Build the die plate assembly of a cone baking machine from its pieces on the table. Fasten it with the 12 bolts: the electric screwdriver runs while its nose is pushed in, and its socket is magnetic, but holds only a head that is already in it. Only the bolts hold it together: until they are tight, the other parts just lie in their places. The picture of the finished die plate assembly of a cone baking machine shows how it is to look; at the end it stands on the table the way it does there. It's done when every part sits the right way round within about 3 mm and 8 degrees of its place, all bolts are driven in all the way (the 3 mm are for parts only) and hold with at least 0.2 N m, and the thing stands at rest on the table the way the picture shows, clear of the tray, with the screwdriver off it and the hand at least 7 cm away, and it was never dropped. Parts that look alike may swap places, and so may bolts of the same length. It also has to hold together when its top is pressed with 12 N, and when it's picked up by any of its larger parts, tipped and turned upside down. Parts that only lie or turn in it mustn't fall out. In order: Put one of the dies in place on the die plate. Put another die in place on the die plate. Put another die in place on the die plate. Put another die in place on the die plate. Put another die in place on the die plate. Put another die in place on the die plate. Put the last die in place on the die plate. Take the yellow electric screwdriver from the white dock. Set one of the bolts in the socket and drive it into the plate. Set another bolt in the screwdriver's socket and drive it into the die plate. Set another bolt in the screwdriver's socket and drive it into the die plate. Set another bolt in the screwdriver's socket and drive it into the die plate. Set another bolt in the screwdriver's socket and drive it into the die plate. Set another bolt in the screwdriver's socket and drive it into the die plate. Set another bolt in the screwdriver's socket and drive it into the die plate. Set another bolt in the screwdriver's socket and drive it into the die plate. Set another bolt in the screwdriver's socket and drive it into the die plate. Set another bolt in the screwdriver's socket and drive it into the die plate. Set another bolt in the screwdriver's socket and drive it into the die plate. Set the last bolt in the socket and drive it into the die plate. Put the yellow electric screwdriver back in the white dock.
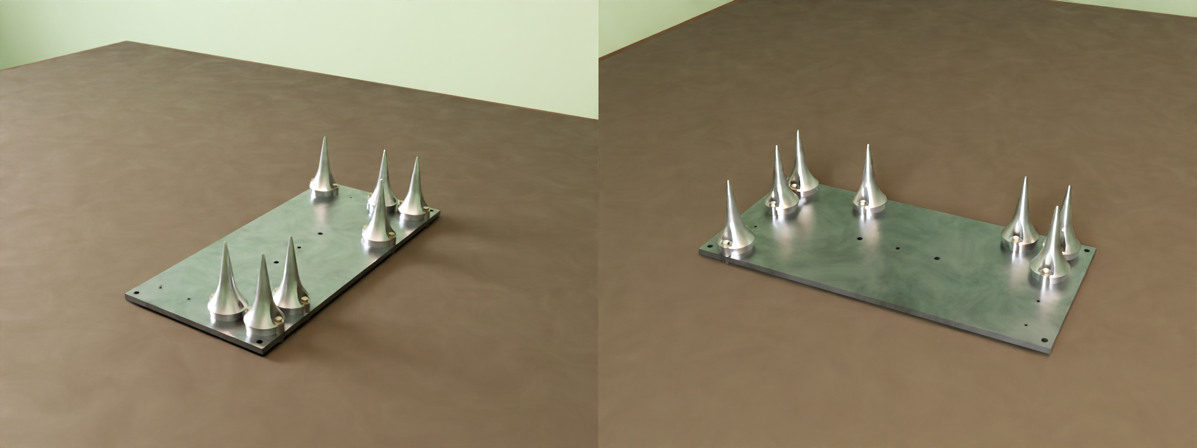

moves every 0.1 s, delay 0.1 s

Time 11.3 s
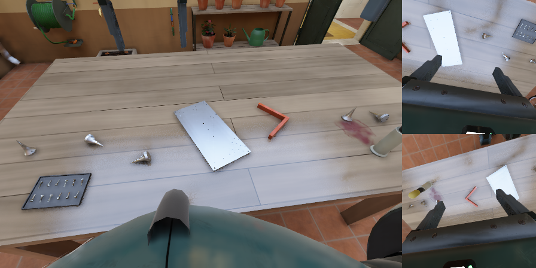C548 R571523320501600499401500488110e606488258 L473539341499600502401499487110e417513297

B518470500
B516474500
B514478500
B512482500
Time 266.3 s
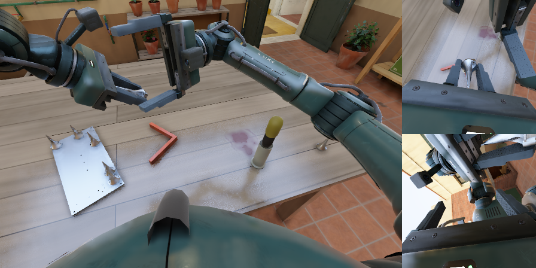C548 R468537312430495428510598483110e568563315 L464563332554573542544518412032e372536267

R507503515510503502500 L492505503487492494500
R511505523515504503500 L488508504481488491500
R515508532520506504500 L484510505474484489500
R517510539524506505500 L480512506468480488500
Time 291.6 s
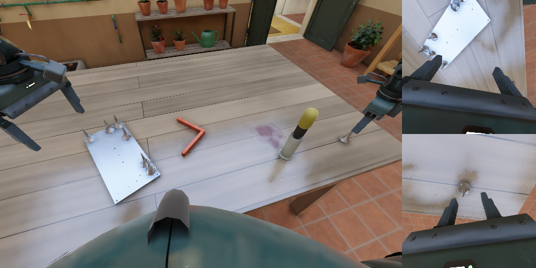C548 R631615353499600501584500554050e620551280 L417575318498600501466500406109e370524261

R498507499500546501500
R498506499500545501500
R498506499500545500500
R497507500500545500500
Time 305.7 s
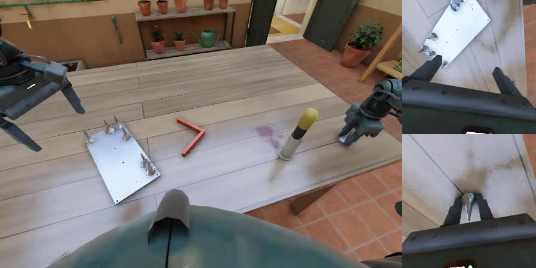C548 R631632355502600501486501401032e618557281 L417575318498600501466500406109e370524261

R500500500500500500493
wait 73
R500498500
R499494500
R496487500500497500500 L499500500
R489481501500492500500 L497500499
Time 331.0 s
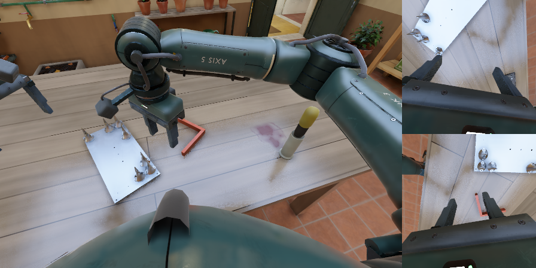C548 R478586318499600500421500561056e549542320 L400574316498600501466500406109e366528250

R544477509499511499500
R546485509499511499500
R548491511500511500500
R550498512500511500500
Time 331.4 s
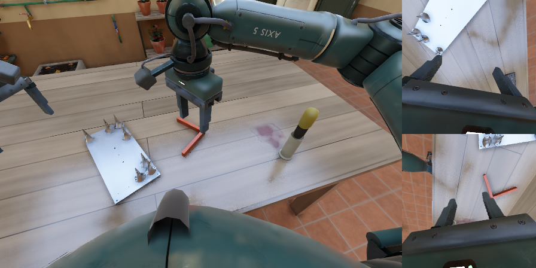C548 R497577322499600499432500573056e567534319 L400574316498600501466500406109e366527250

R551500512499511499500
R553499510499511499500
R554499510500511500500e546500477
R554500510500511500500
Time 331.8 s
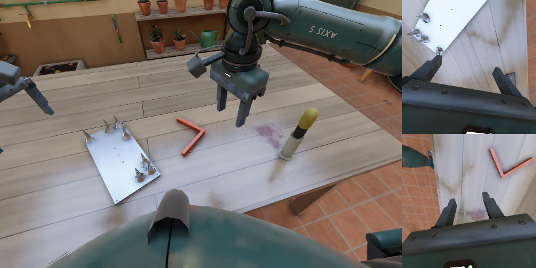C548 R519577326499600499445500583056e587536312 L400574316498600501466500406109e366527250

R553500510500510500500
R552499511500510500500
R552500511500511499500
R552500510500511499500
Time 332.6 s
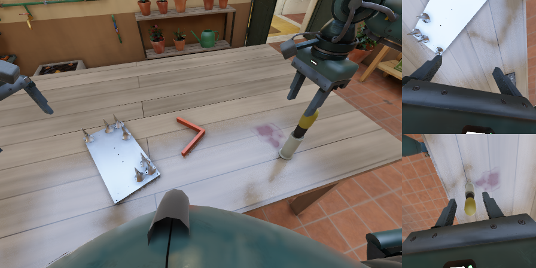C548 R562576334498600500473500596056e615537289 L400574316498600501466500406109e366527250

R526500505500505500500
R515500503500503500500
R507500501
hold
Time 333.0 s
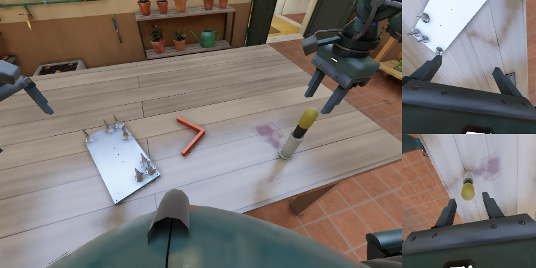C548 R571576336498600500480500598056e619538283 L400574316498600501466500406109e366527251

R500500500
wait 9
R500501500
R500505500
R500510499
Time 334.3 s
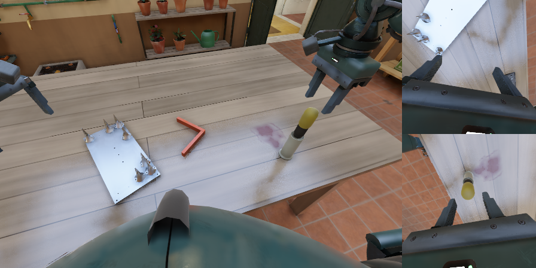C548 R571576336499600500480500598056e619538283 L400574316498600501466500406109e366527251

R500515499
R500519499
R500524499
R500527499
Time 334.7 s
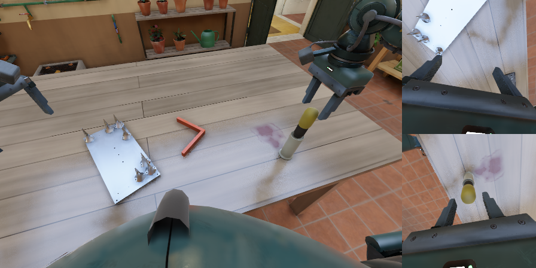C548 R571582336499600500480500598056e620539282 L400574316498600501466500406109e366527251

R500528500
R500526500
R500522500
R499517500
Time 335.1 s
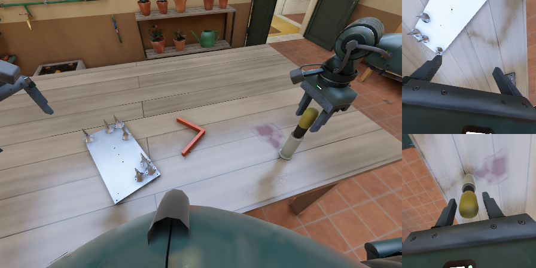C548 R571593336499600499480500598056e620542281 L400574316498600501466500406109e366527250

R500512500
R500507500
hold
hold
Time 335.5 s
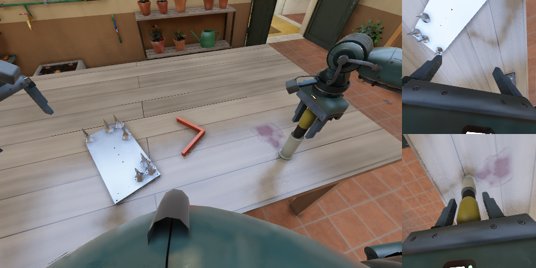C548 R571599335499600499480500598056e620544281 L400574316498600501466500406109e366527250

hold
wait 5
R500500500500500500460
R500500500500500500460
R500500500500500500460
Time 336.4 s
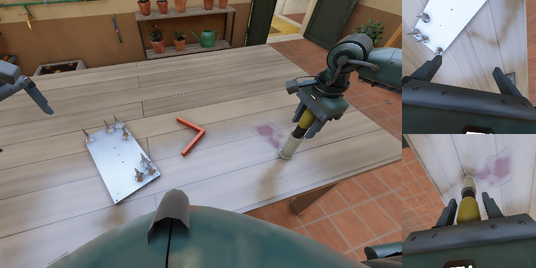C548 R571599336499600500480500598045e620544281 L400574316498600501466500406109e366527251

R500500500500500500460
hold
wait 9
R500498500
R500495500
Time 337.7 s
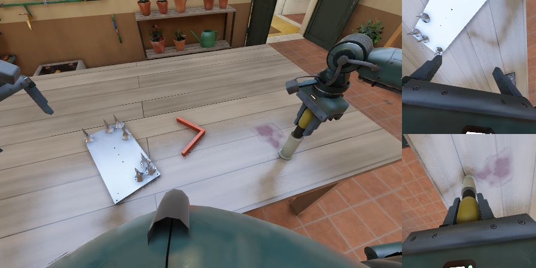C548 R571599335499600499480500598035e620544281 L400574316498600501466500406109e366527251

R499489500
R499483499
R500476500
R501471500e499490501
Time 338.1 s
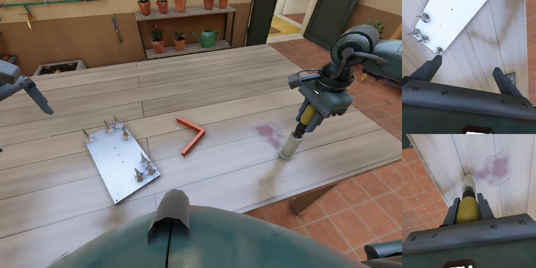C548 R571594335499600500480500598035e620543281 L400574316498600501466500406109e366527250

R501465501 Le500499500
R500464501e497489504
R500462501 Le500503500
R499461500e496487506
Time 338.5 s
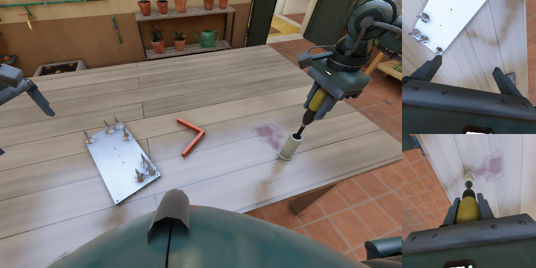C548 R571581336499600500480500598035e620542282 L400576316498600501466500406109e366528250

R500468499 Le500504500
R500472501e497489504
R500482500
R499487500
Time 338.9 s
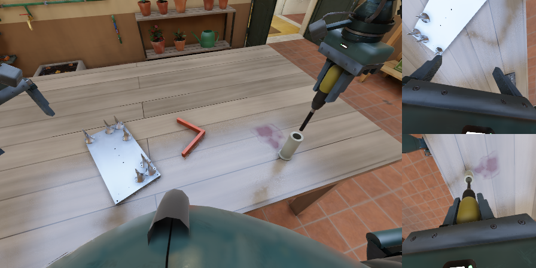C548 R571567336499600500480500598035e618536284 L400575316498600501467500406109e366528250

hold
R500498500
hold
hold
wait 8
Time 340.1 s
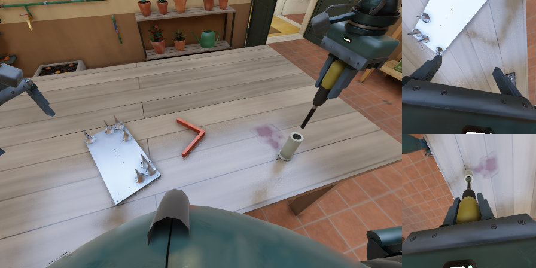C548 R571566336499600500480500598035e618536285 L400575316498600501466500406109e366528250

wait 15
B500504503
B500508507
B500514511
B500519515
B500523518
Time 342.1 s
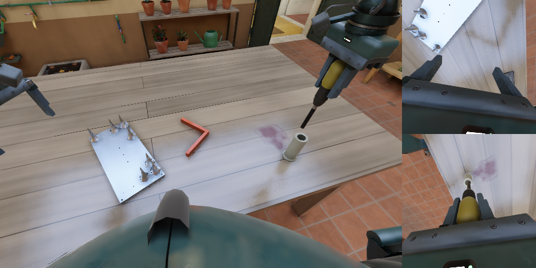C548 R571566336499600500480500598035e618536285 L400575316498600501466500406109e365528250

B499527521
B499530524
B499533527
B499535529
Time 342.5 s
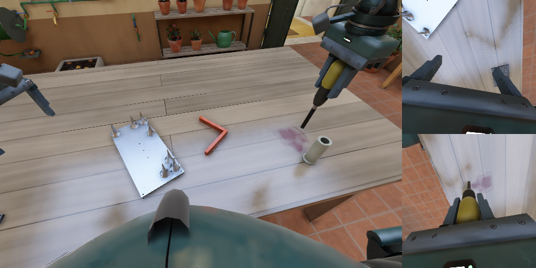C548 R571566336499600499480500598035e617536285 L400575316498600501466500406109e365528250

B499537530
B499538530
B499539531
B499539531
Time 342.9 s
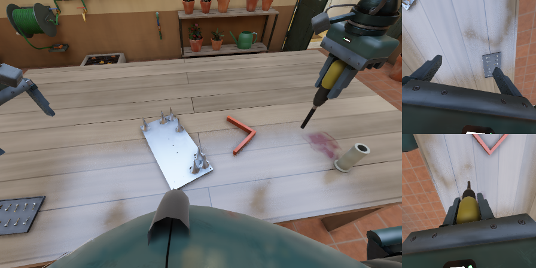C548 R571566336499600499480500598035e618536285 L400575316498600501466500406109e365528250

B499537530
B499536529
B499533527
B499530524
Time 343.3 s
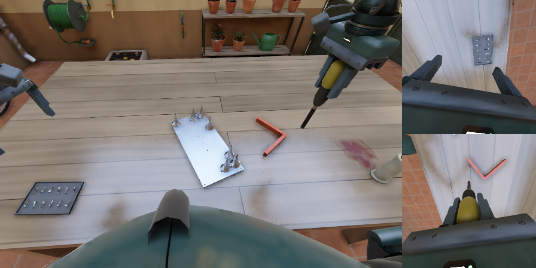C548 R571566336499600499480500598035e618536285 L400575316498600501466500406109e366528250

B499527521
B500523519
B500519515
B500514511
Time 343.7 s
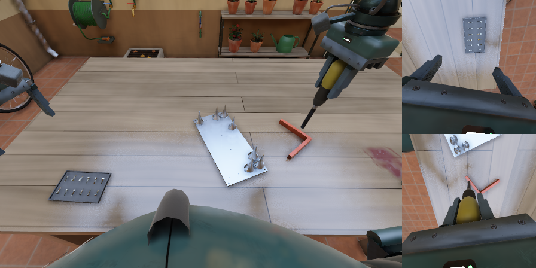C548 R571566336499600500480500598035e618536285 L400575316498600501466500406109e366528250

B500509507
hold
hold
hold
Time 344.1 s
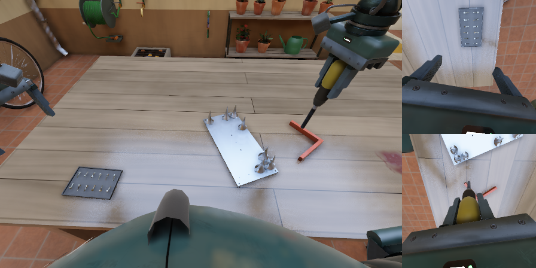C548 R571566336499600500480500598035e618536285 L400575316498600501466500406109e366528250

hold
hold
hold
hold
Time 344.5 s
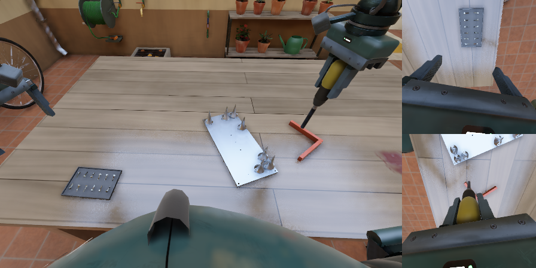C548 R571566336499600500480500598035e618536285 L400575316498600501466500406109e366528250

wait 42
R500498500 L500499500
Re499504502 Le500504500
Re498508503 Le501508501
Re497511503 Le501511501
R500499500 L500500500
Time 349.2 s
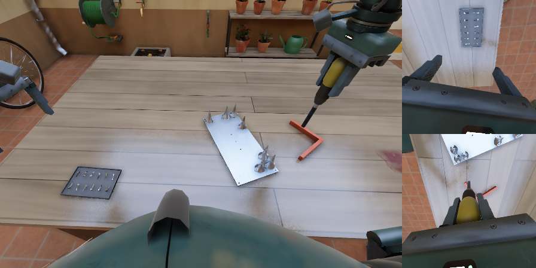C548 R571564336499600500480500598035e617535285 L400573316498600501467500406109e366527251

Re498507502 Le501508501
hold
hold
L500499500
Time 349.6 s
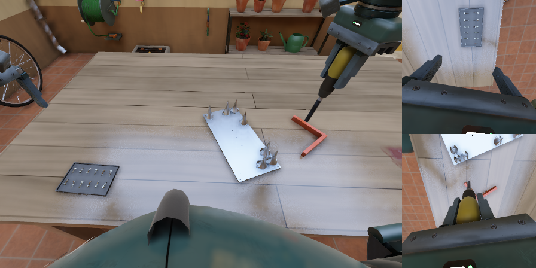C548 R571559336499600499480500598035e617533286 L400568316498600501466500406109e366526251

hold
hold
R500500500
hold
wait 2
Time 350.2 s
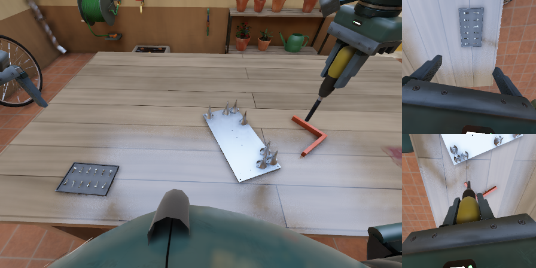C548 R571559336499600500480500598035e616533286 L400568316498600501466500406109e366526251

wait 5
L500500500500500500493
R496499499500502501500 L500502500500502500500
R491499498500506502500 L501504500500504500500
R480500497499511504500e498495503 L504509500500509500493
R469502495498517507500 L506513500500514500500
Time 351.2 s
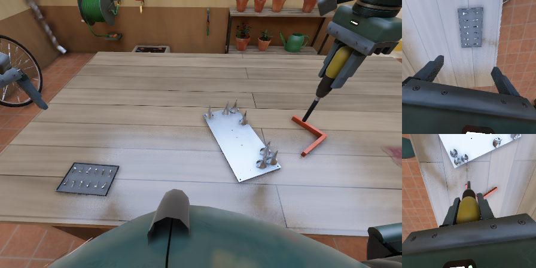C548 R567560335496600499488500599035e616533287 L401571316498600501460500408095e366526251

R459503493497524510500 L508518500500519500493
R452503491495529511500e492499510 L509522500500523500500
R448501491493532512500 L510523500500526500493
R446501491492532512500 L510523501500527500500
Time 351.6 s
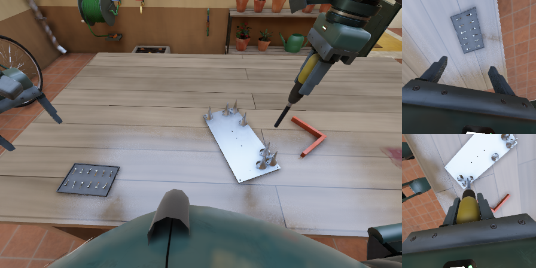C548 R547562332480598498527508596035e613533291 L404579317498600501433500425081e366529253

R445502491490532512500 L510523501500526500493
R444502492489532512500 L511524501500526500500
R444502492487531512500 L510525501500526500493
R444502491486531512500 L510525501500526500500
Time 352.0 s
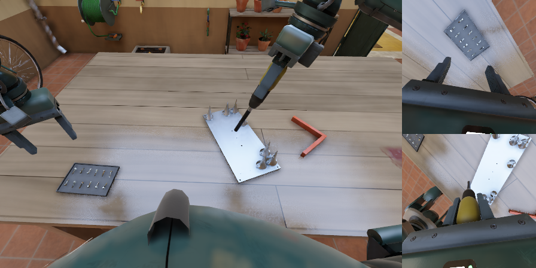C548 R523562329462593496563529572035e607534298 L409590317499600502410499456067e367532256

R445501491485530511500 L510524501500526500493
R446500492484529511500 L509523501500526500500
R450499493484527510500 L508522501500524499493
R456500494484523509500 L507519501501521499500
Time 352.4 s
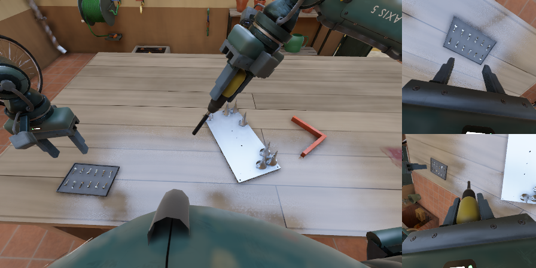C548 R500562327447584495579552532035e599535305 L412600318500600502400500492054e368535259

R466500496488517507500e487500509 L506514501501516500493
R477500498491512505500 L504510500500511500500e502499505
R488499499495507503500 L502505500500506500493
hold
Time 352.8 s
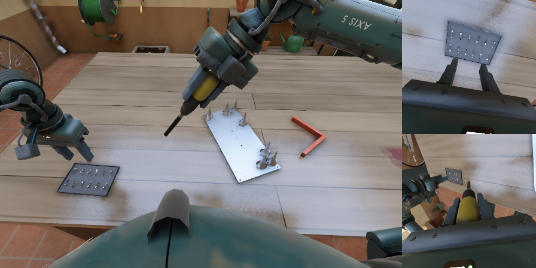C548 R489563326440580494579561510035e595536307 L414605318500600502400500509042e368537260

L500501500500500500493
R500499500
L500499500500500500493
hold
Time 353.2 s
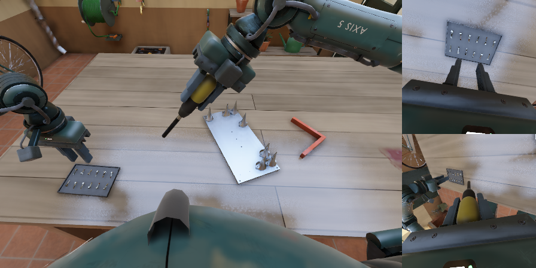C548 R489564326439579494579561509035e595536308 L414605318500600502400500510026e368536261

L500500500500500500493
hold
L500500500500499500493
hold
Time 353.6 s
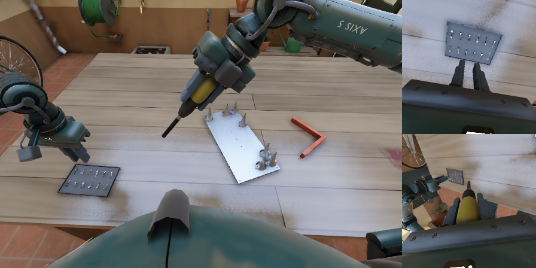C548 R489564326439579494579561509035e595536308 L414605318500600502400500509014e368536261

L500500500500500500497
hold
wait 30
L499503501
L498508503
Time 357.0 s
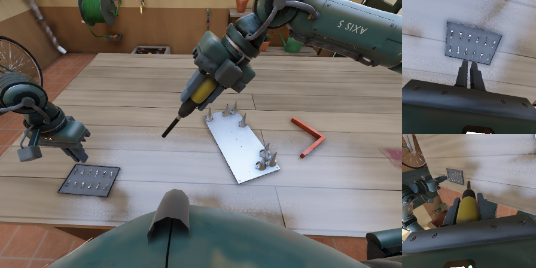C548 R489564326439579494579561509035e595536308 L414606318500600502400500509007e368536261

L497516505
L495523508
L494528508500499501500
L494528508
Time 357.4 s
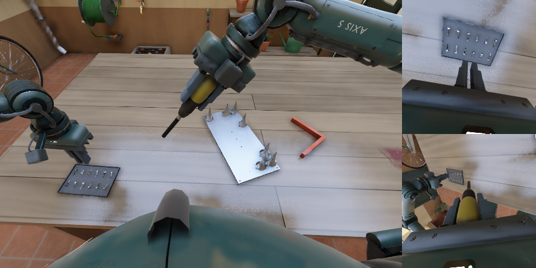C548 R489564326439579494579561509035e595536308 L413612320500600502400500509007e369539263

L496522505
R500499500 L498514503
L499507501
L500503500
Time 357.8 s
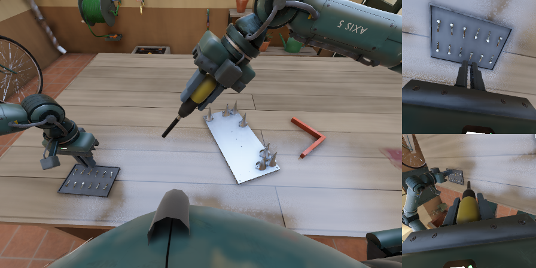C548 R489564326439579494579561509035e595536308 L411621323499600502400499508007e371542265

hold
hold
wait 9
L500501499
L500502498
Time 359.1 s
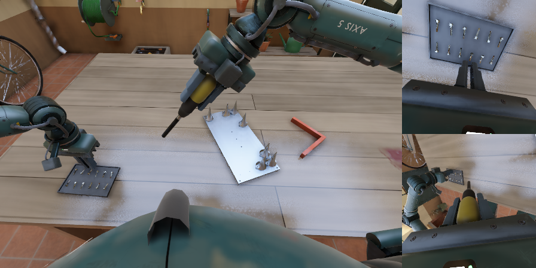C548 R489564326439579494579561509035e595536308 L411622323499600502400499508007e371542265

L500504496
L500504496
L500504496
L500504497500500499500
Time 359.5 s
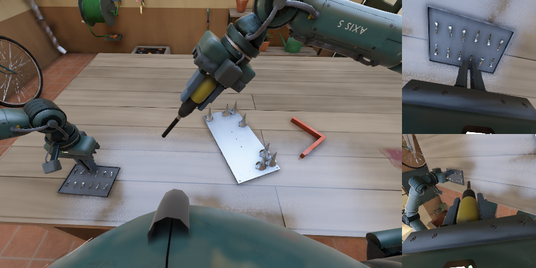C548 R489564326439579494579561509035e595536308 L411623322499600502400499508007e370543264

L499505498
L499504500
L500503500
hold
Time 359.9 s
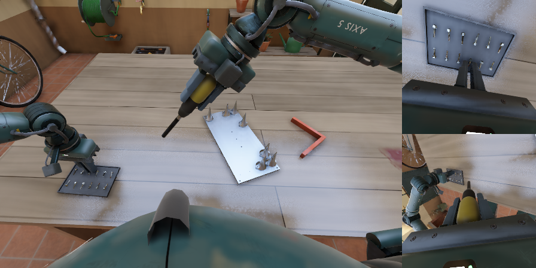C548 R489564326439579494579561509035e595536308 L411625321500600502400500508007e370543264

L500500500
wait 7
L501501500
L501502500500500500497
hold
hold
L500502499500500500497
